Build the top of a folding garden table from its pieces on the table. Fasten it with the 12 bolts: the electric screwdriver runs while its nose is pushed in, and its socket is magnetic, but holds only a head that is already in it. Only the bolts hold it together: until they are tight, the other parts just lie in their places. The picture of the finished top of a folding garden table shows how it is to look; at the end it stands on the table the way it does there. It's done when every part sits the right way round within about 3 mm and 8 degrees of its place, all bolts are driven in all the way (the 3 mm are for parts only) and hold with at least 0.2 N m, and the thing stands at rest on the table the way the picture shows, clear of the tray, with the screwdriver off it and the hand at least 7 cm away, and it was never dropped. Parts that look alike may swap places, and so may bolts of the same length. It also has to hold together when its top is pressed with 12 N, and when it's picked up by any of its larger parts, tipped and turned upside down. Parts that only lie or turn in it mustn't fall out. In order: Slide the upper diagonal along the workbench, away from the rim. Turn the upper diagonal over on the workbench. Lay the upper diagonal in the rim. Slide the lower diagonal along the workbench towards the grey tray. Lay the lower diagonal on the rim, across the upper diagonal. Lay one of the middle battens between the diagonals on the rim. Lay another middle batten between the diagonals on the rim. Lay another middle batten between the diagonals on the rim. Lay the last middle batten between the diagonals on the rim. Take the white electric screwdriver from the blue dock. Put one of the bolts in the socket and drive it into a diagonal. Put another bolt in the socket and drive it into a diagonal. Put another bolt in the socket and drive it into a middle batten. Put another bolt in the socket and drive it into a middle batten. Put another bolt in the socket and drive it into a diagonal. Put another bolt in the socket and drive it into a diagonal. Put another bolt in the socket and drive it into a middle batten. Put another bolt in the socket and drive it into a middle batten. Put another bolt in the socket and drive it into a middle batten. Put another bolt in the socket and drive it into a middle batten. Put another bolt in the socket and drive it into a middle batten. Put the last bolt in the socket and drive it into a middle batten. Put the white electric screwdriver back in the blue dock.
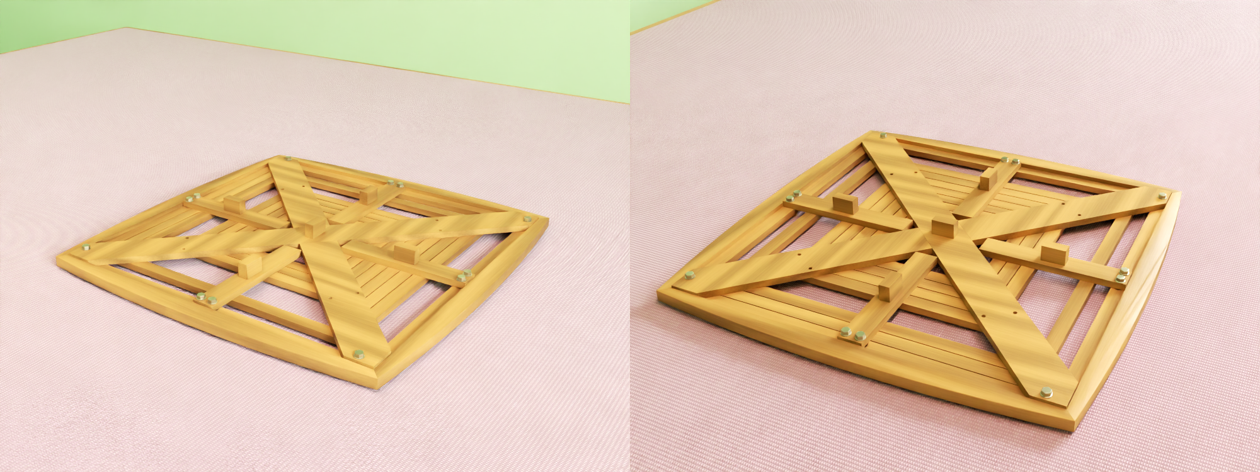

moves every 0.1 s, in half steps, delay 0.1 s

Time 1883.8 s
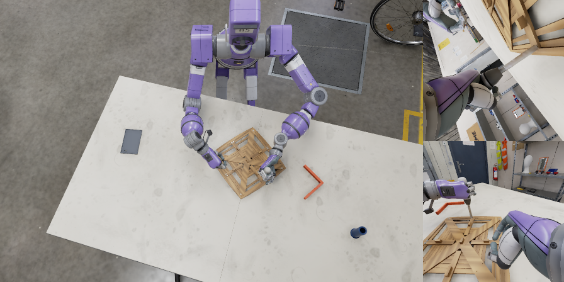C566 R504899398555582518532499405000t517536606i519557608m507543574r490540566e461891478 L559882360524506403597495523000t535436602i520462567m505463566r491465560e619864468

hold
Lr499492494
Lm501492494
L500508500
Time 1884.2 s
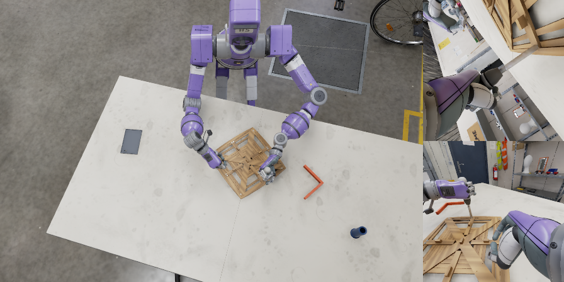C566 R504899398555582518532499405000t517536606i519557608m507543574r490540566e461891478 L559883360524506403597495524000t535436602i520462567m505463566r490465560e619864468

hold
hold
L499508502
hold
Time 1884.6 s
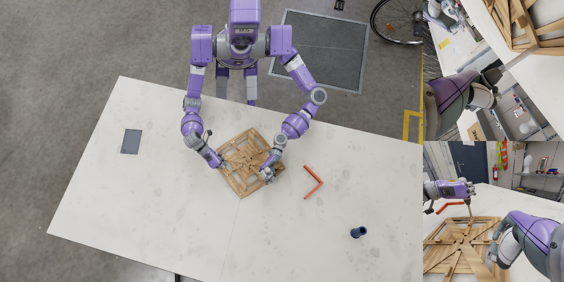C566 R504899398554582518532499405000t517536606i519557608m507543574r490540566e461891478 L559883360524506403597495524000t535436602i520462567m506462566r490465560e619864468

L500510500
hold
L499508502
Lr500492494
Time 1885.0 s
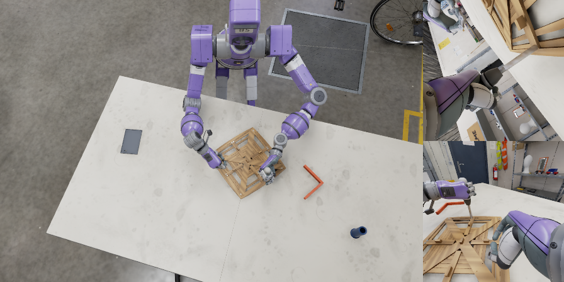C566 R504899398554582518532499405000t517536606i519557608m507543574r490540566e461891478 L559883360524506403597495524000t535436602i520462567m506462566r490465560e619865468

Lm500492494
L500508500
hold
hold
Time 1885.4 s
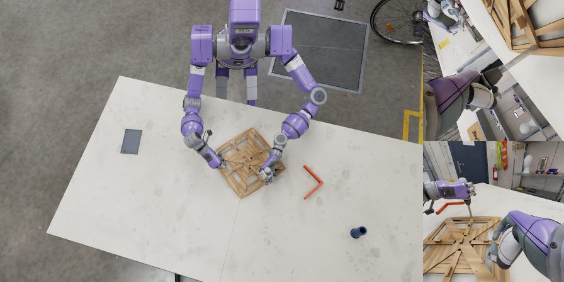C566 R504899398555582518532499405000t517536606i519557608m507543574r490540566e461891478 L559883360524506403597495524000t535436602i520461567m506462566r491465560e619865468

L497510501
hold
L499508502
Li501492491m499492494
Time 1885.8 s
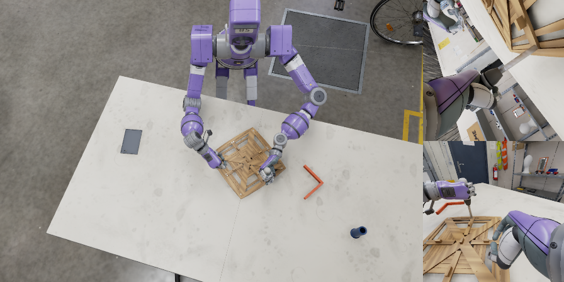C566 R504899398554582518532499405000t517536606i519557608m507543574r490540566e461891478 L559883360524506403597495524000t535436602i520461567m506462566r491465560e619865468

hold
hold
L500510500
Lm500492494
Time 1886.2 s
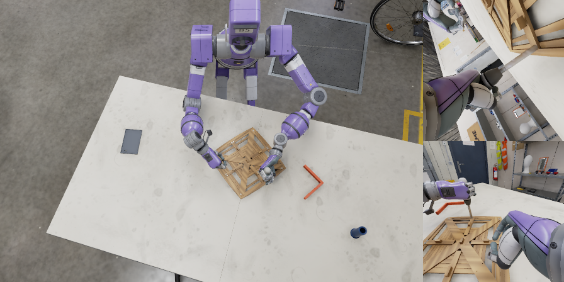C566 R504899398555582518532499405000t517536606i519557608m507543574r490540566e461891478 L559883360524506403597495524000t535436602i520461567m505462566r491465560e619865468

L499508502
Lr499493494
hold
Lm501492494
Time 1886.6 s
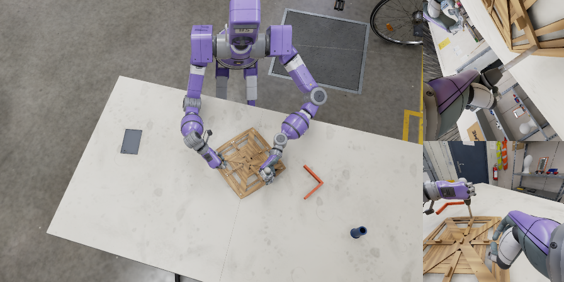C566 R504899398555582518532499405000t517536606i519557608m507543574r490540566e461891478 L559883360524506403597495524000t535436602i520462567m505462566r490465560e619865468

hold
hold
Le472572531
hold
hold
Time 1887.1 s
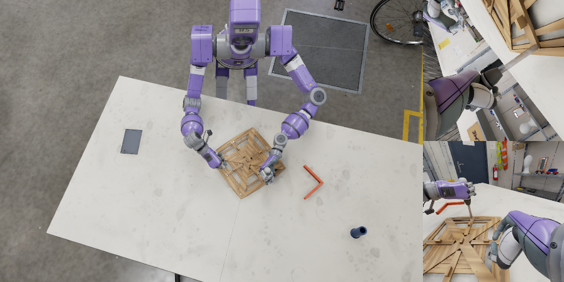C566 R504899398554582518532499405000t517536606i519557608m507543574r490540566e461891478 L559883360524506403597495523000t535436602i520462567m506462566r490465560e616872471

Lm500492494
hold
R498500499
R483498503499502502500 L500504500
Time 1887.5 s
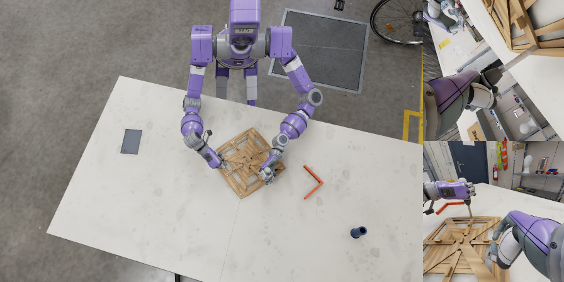C566 R504899398555582518532499405000t517536606i519557608m507543574r490540566e461891478 L559883360524506403597495524000t535436602i520462567m506462566r490465560e616873471

R465496508499506502500 L502500501499498502500
R436498514498510504500 L516502499500498513500
R411502520497512507500 L531508495505500527500
R397506522496514509500 L541514493505500536500
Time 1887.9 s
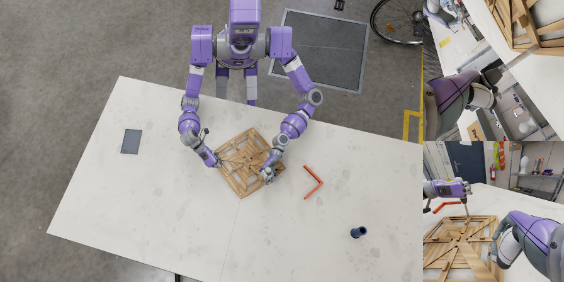C566 R494899399554583514528499404000t517536606i519557608m507543574r490540566e454893482 L561883360524508403597501524000t535436602i520462567m506462566r490465560e617874473

R390506523496516509500 L541516493506500538500
R390504523498516508500 L540520495506500538500r500493493
R390506523498516508500 L538522494506500538500
R389508520498516508500e460496537 L529516496505500527500
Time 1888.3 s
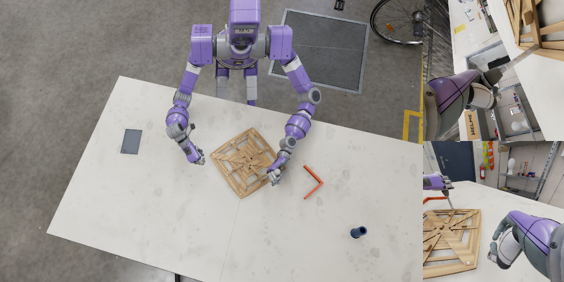C566 R471900404549587506517498401000t517536606i519557608m507543574r490540566e443893491 L569887359520519404594525525000t535436602i520462567m506462566r491465560e615880478

R389508520498516510500 L514508498502500514500m499492494
R390506521500516509500 L503496499
R390506523500518509500 L500486500
R390508523500516509500 L501472498r499492494
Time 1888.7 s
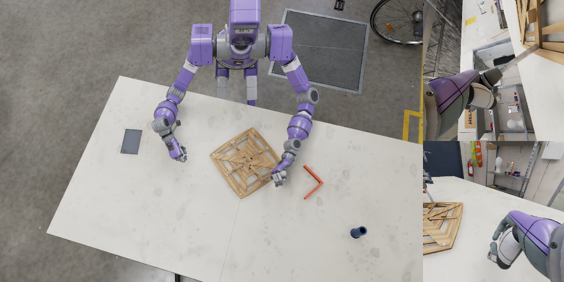C566 R451901408545589500506497400000t517536606i519557608m507543574r490540566e437891497 L572888358518522404591534525000t535436602i520462567m505462566r491465560e615881478

R387510524499516511500 L503464499m500492494
R388508522501516512500 L501468498
R388506522502518510500e472484518 L501476498
R390506521502516510500
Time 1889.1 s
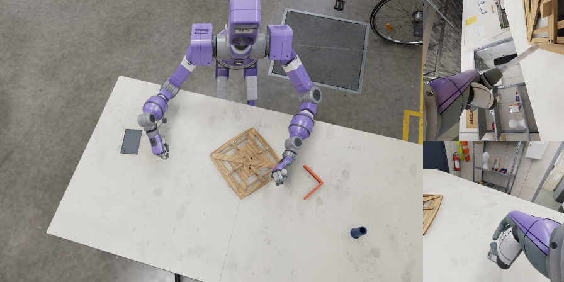C566 R427903412539592495495497400000t517536606i519557608m507543574r490540566e430888503 L572882358518522404591534525000t535436602i520462567m505462566r490465560e617877477

R390508521502516510500 L500494500
R389506520502516510500
R390508521502518510500
R390508521502518510500
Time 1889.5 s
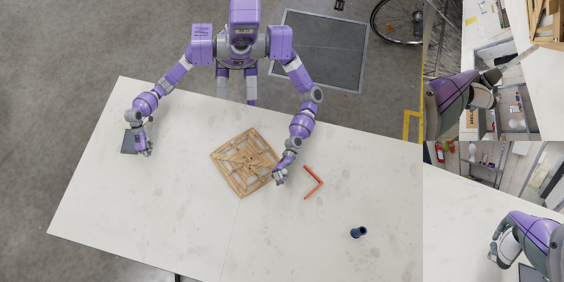C566 R404904416532594493483498401000t517536606i519557608m507543574r490540566e424884505 L572881358518522404591534525000t535436602i520462567m505462566r490465560e618876477

R391510524504516511500
R393506524504516511500
R394506523505516509500
R397512522505516509500
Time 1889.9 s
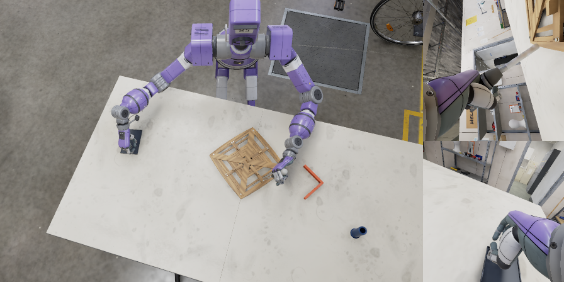C566 R378906422524597491470499404000t517536606i519557608m507543574r490540566e416875504 L572881358518522404591534525000t535436602i520462567m505462566r490465560e618876477

R405524519505514509500
R439538511502510505500 Lm501492494
R477546502
R499536497
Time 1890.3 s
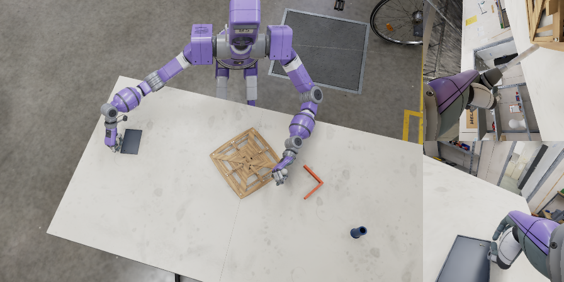C566 R362912425520598491462500407000t517536606i519557608m507543574r490540566e414869501 L572881358518522404591534525000t535436602i520462567m506462566r490465560e618876477

R501516498501500503500 Lm500492494
hold
hold
hold
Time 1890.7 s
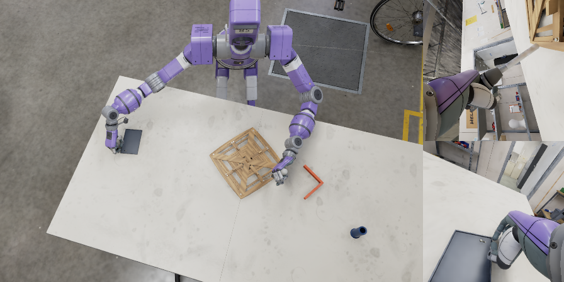C566 R362915425519598492462500407000t517536606i519557608m507543574r490540566e414870500 L572881358518522404591534525000t535436602i520462567m506462566r490465560e618876477

hold
hold
Lm499492494
hold
hold
hold
hold
hold
hold
Lm500492494
Lr499492494
hold
hold
hold
hold
hold
hold
hold
hold
hold
hold
hold
hold
hold
Lm501492494
hold
hold
hold
Lm500492494
hold
hold
Lm499492494
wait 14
Lm501492493
hold
hold
hold
Lm500492494
hold
hold
hold
Lm499492494
hold
Li500492490
Lr500493493
hold
hold
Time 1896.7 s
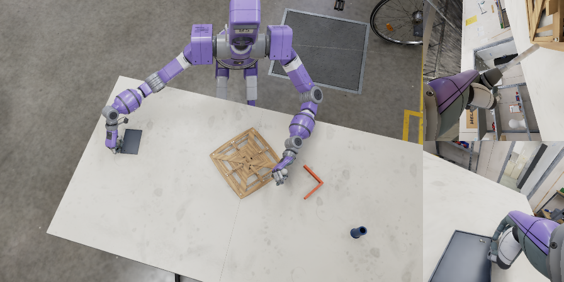C566 R362915425519598492462500407000t517536606i519557608m507543574r490540566e414870500 L572881358518522404591534525000t535436602i520462566m505462566r491465560e618876477

Li501492491
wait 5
Lm501492494
Lr499492494
hold
Lm500492494
hold
hold
R503500499t500498500i500502500
R516500494500502500500
R529504490500504500500
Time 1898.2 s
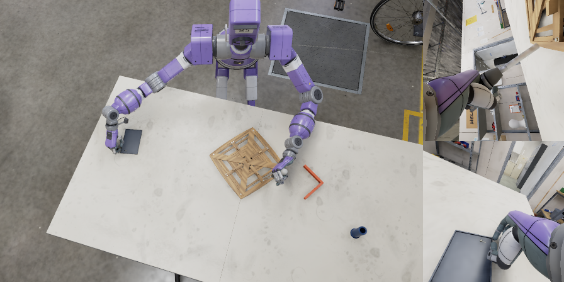C566 R363915424519598492462500408001t517535606i519559608m506543574r490540566e415871501 L572881358518522404591534525000t535436602i520462566m506462566r490465560e618876477

R530510488
R524514491 Lm499492494
R511514496
R503514499
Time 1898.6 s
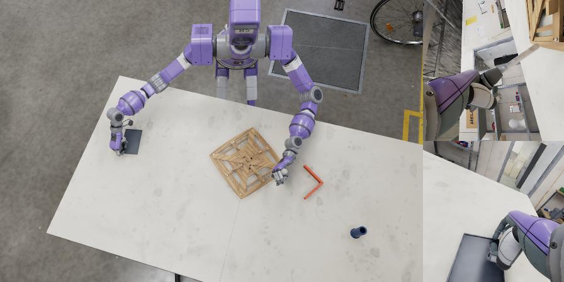C566 R368918422519598492461500408002t517535606i519559608m506543574r490540566e417875502 L572881358518522404591534525000t535436602i520462566m505462566r490465560e618876477

R500508500
hold
Lm500492494
R500500500500502500500
Li501491492
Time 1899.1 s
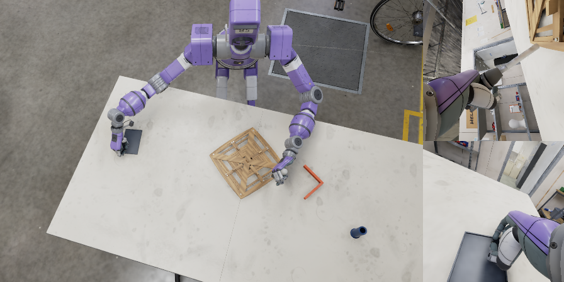C566 R368919422519598491461500408002t517535606i519559608m506543574r490540566e417875502 L572881358518522404591534525000t535436602i520462566m505462566r490465560e618876477

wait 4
R500502500
Ri499501500
hold
R501502503
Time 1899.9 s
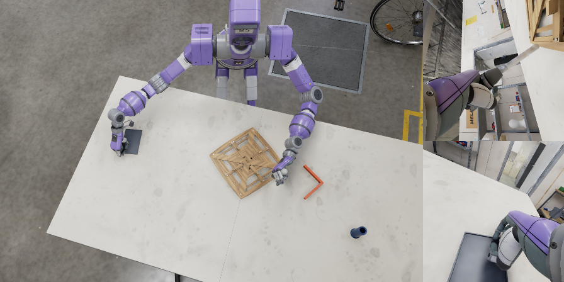C566 R368919422519598491460500408002t517534606i518559608m507543574r490540566e417875502 L572881358518522404591534525000t535436602i520461567m505462566r490465560e618876477

R502502505
R503502508 Lm501492494
R503502508 Li502492491
R504502511
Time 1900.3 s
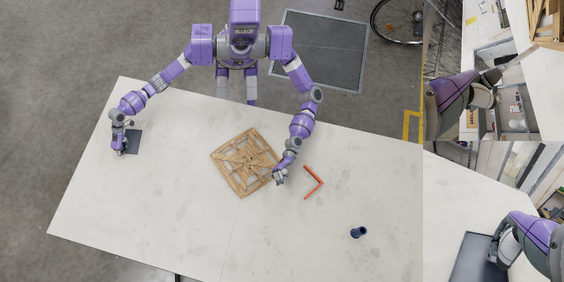C566 R368919424519598491460500408003t517534606i518560608m507543574r490540566e417876504 L572881358518522404591534525000t535436602i520461567m506462566r490465560e618876477

R506502512 Lm500492494
R505500513 Li501492491
R506500512
R506502512
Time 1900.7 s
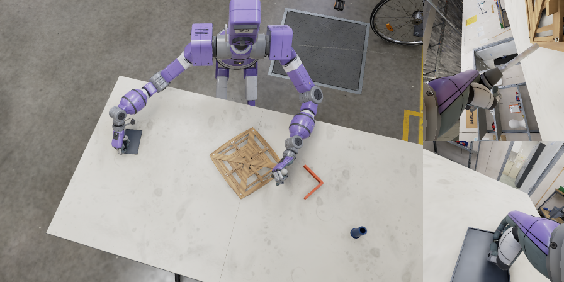C566 R369919426519598491460500408003t517534606i518560608m507543574r490540566e418877506 L572881358518522404591534525000t535436602i521461567m506462566r490465560e618876477

R505502509
R505502509i500499500 Li500492491m499492494
R503502508
R504500506
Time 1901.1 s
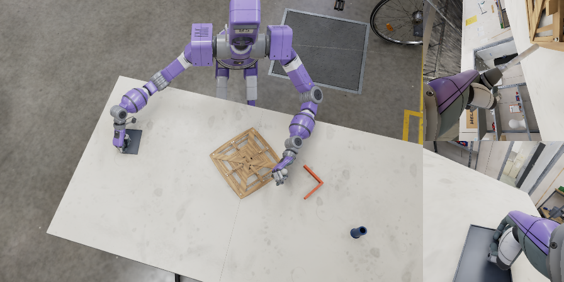C566 R370920428519598491460500408003t517534606i518560608m507543574r490540566e418879509 L572881358518522404591534525000t535436602i520461567m505462566r490465560e618876477

hold
hold
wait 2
Re493494506
hold
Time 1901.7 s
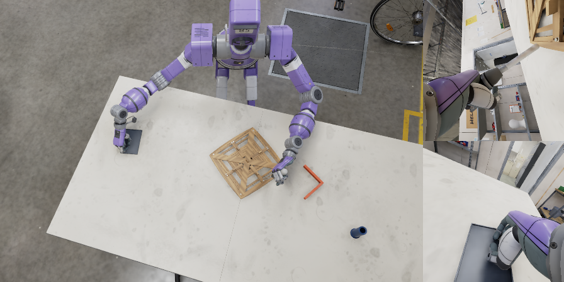C566 R371920428519598491460500408002t517534606i518559608m507543574r490540566e418879510 L572881358518522404591534525000t535436602i520461567m505462566r490465560e618876477

hold
hold
R496490500500496500500
R491480500500492500500 Li501492490
R483480499500482500500
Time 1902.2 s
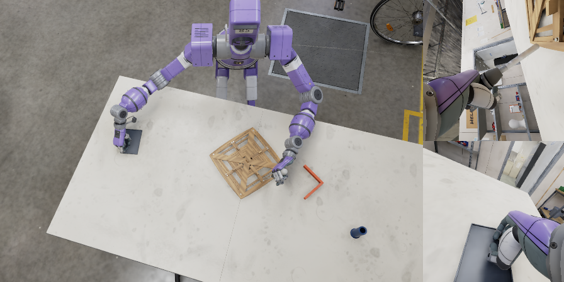C566 R370918428519598492462500408002t517534606i518559608m507543574r490540566e416877510 L572881358518522404591534525000t535436602i520461567m505462566r490465560e618876477

R478490496500472500500 Lm500492493
R469492494500464500500
R467492495500462500500
R471490495500468500500
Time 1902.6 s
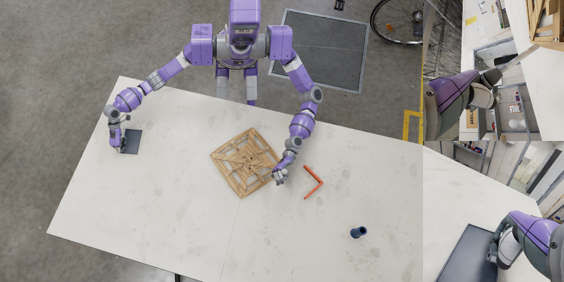C566 R365916427521598496482500402002t517534606i518559608m507543574r490540566e412865498 L572881358518522404591534525000t535436602i520462566m505463566r490465560e618876477

R483494499500478500500 L500500500502500501500
R495496502500488500500e496432456 Li501492491
hold
Lm501492494
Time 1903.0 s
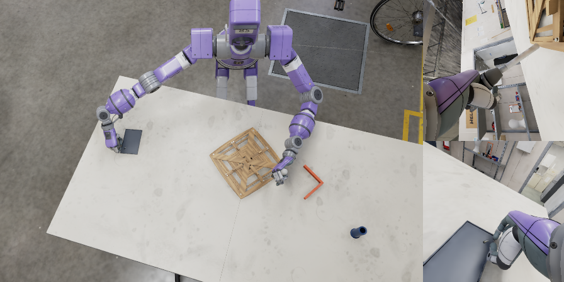C566 R362915427521598498496499400002t517534606i518559608m507543574r490540566e411851488 L572881358518522404591534525000t535436602i520462566m505463566r490465560e618876476

hold
hold
Lm500492494
hold
hold
hold
hold
Lm499492494
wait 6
Lm500492494
hold
hold
hold
hold
hold
Li500492491
hold
hold
hold
hold
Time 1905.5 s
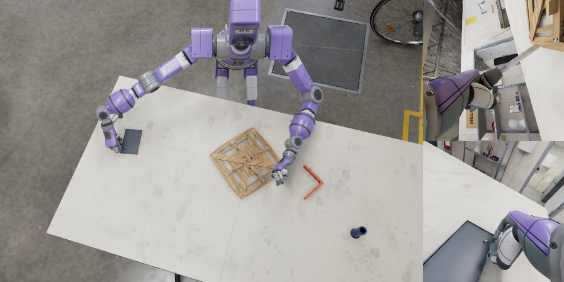C566 R362915427521598499496500400002t517534606i518559608m507543574r490540566e411851488 L572881358518522404591534525000t535436602i520461567m506462566r490465560e618876476

hold
hold
hold
Li501492491
hold
hold
Lm501492494
hold
hold
hold
Lm500492494
hold
hold
Li501492492
Lm499492494
hold
hold
hold
hold
Li501492491
hold
hold
hold
Lm500492494
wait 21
Lm501492494
hold
hold
Lm500492494
hold
hold
hold
Li500492490m499492494
hold
hold
hold
hold
hold
hold
Li501492491
hold
hold
hold
hold
hold
hold
Lm501492493
hold
hold
Lm500492494
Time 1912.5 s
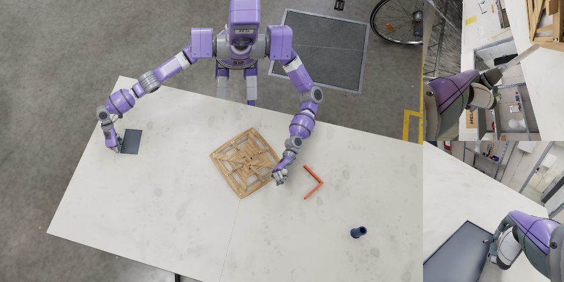C566 R362915427521598499496500400002t517534606i518559608m507543574r490540566e411851488 L572881358518522404591534525000t535436602i520462566m506462566r490465560e618876476

hold
hold
Li501492491
hold
hold
hold
Lm499492494
hold
hold
hold
hold
Lm500492494
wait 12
Lm501492494
hold
hold
Lm500492494
hold
Rt500501500i500498500
R496494500499506502500t500501499i500498499e500526518
R497484501499510502500t501503498i501496498m500500497r500500497
R503486504501520503500
R509496504502530501500m500500497r500500497e502574574 Lm499492494
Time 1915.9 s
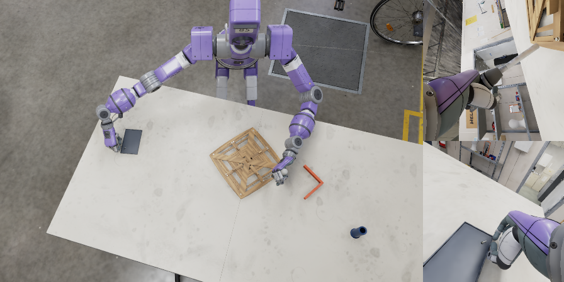C566 R362913427520598497491499400000t518536605i519557607m507543573r490541565e411856492 L572881358518522404591534525000t535436602i520462566m506462566r490465560e618876477

R509500504499536502500t500502500m500500497r500500497
R507500503499538502500i500499500m500500497r500500497
R507500503499540502500t499499502i499502502m500500502r500500504
R507502503499538502500m500500505
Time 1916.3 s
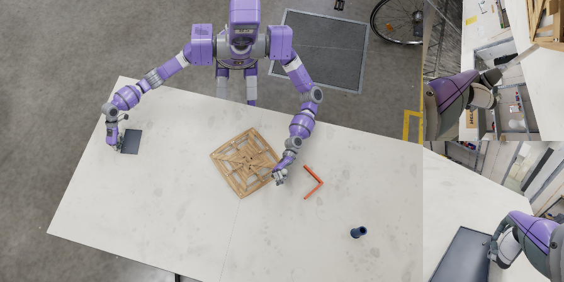C566 R363913428517598493462500408000t518538605i519555607m507543569r490540562e413871508 L572881358518522404591534525000t535436602i520462566m505462566r490465560e618876476

R507502503499538502500
R505502503501540503500i500501500
R505502503502540501500 Lm500492494
R507502503502538501500
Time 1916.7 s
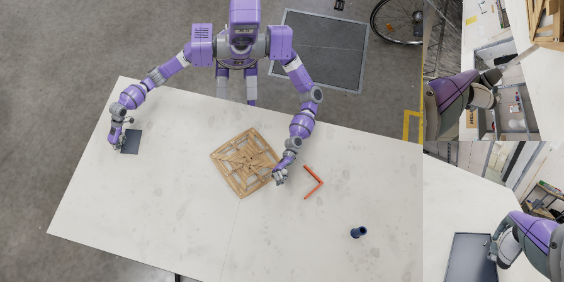C566 R364913429512599489438499422000t517537606i518558608m507543574r490541566e415876513 L572881358518522404591534525000t535436602i520462566m505462566r490465560e618876476

R507500503502538501500 Li501491492
R506500501502538501500
R506500501504538502500
R505502503504540502500
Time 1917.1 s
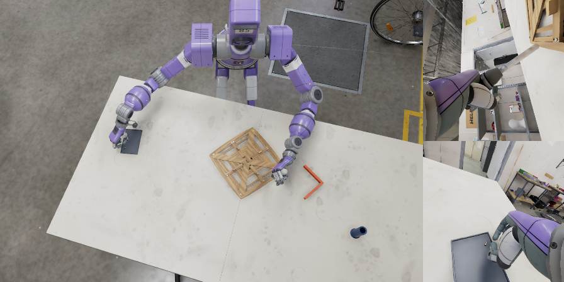C566 R365913429508599488419500442000t517536606i519558608m507543574r490541566e418880513 L572881358518522404591534525000t535436602i520461567m505462566r490465560e618876476

R505502503503540504500 Li501492491
R506502501502538501500
R506500501502538501500
R505502503504538502500
